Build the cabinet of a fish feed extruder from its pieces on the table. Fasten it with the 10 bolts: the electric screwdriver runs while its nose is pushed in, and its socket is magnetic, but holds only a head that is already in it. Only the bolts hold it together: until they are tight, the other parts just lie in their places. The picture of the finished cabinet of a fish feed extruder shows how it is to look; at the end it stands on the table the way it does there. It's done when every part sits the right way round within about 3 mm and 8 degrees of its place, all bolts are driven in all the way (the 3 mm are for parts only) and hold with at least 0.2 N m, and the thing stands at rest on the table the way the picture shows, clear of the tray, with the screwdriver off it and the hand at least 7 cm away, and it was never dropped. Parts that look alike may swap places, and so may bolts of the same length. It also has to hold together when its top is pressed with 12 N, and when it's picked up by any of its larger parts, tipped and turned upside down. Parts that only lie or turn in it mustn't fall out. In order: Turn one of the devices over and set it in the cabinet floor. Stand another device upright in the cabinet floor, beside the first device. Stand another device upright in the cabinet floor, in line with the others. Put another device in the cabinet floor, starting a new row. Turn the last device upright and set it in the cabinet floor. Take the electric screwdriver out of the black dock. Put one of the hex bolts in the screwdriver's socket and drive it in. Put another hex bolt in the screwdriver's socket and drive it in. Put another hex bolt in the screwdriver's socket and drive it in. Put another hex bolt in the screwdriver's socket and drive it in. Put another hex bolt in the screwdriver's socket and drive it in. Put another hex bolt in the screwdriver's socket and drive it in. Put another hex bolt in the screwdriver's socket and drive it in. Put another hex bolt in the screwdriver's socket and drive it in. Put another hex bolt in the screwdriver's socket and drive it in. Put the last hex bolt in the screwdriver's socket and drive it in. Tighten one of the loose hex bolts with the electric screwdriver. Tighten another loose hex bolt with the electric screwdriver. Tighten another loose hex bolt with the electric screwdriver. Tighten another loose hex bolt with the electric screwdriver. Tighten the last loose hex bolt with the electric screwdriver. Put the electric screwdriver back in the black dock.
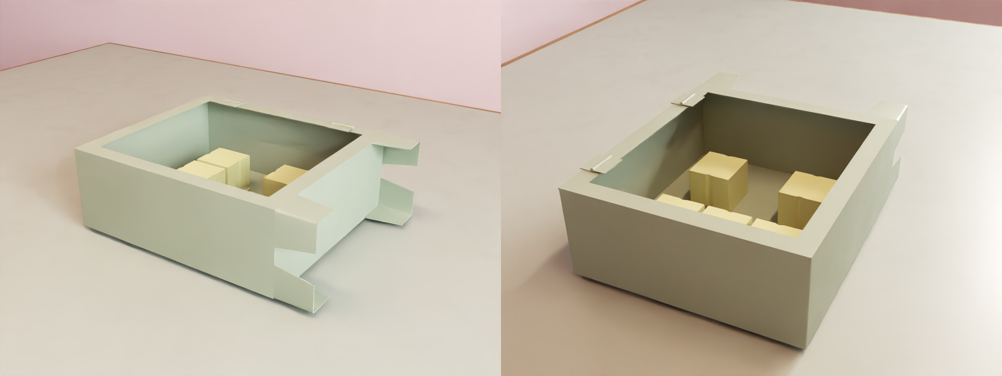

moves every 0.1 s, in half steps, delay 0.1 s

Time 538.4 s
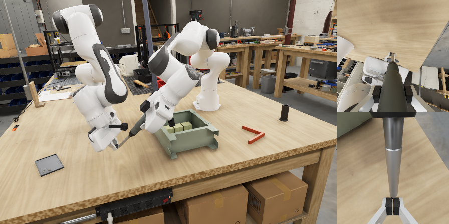C522 R440625460541591490476500403002e399492530 L471593452431571516500522403037e542525554

R500502500 L507486499468532509500
L506486500468532509500
L509490498470532507500
L506490498472528508500
L503494500481520506500
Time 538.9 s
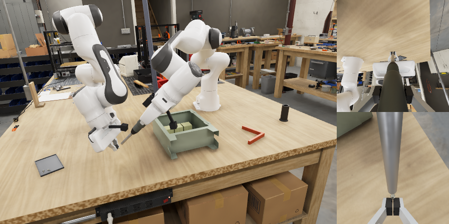C522 R440626460541591490476500403002e399492530 L474590452431571516470493405037e545523554

L502496499490512503500
L502496499
L500498500498502501500
L500498500
hold
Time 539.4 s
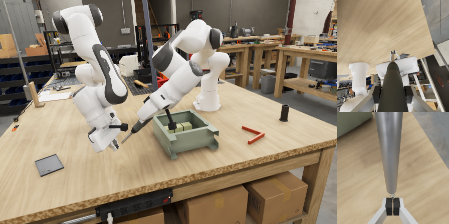C522 R440626460541591490476500403002e399492530 L474590452431570517460482410037e546523554

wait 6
L503496500
L506496500
hold
hold
hold
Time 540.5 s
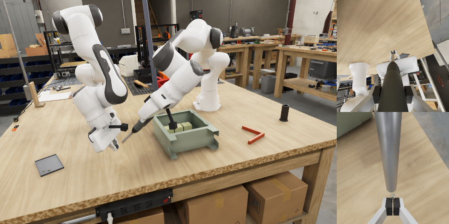C522 R440626460541591490476500403002e399492530 L475589452431570517460482410037e546523554

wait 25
L497502500504496499500
L494508500512488498500
L488516502522478495500
L486520502529470494500
L484518500526472494500
